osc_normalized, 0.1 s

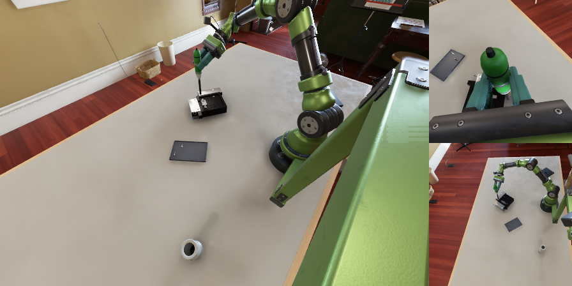R 521 -28 200, 24 79 -57, 96 -30 0, 31. Camera 27 444 537, 38 -45 -81, -76 -65 0

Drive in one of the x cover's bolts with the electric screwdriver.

[0.000, 0.000, 0.000, 0.000, 0.000, 0.000, 1.00]
